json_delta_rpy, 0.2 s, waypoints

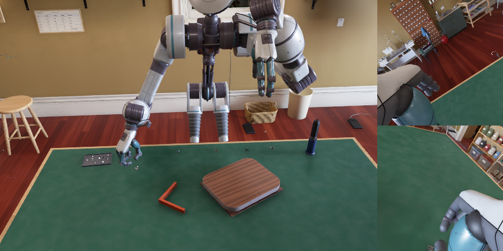R 554 -419 810, -2 21 -98, 66 -73 -17, 8, tips 24 38 133, 26 78 136, 8 54 93. L 810 108 1339, 0 0 -100, -100 0 0, 119, tips 21 14 152, 30 -130 154, 6 -130 154. Base. Camera 1793 -144 1795, -85 0 -53, 2 100 -3

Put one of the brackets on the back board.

{"right": {"position": {"x": 0.8, "y": -2.6, "z": -3.9}, "rotation": {"roll": 1.5, "pitch": 1.0, "yaw": 16.0}, "thumb": {"thumb_x": -0.1, "thumb_y": 0.8, "thumb_z": -0.8}, "middle": {"middle_x": 0.0, "middle_y": 0.1, "middle_z": 0.9}}, "left": {"position": {"x": 0.0, "y": 0.3, "z": -0.1}}}
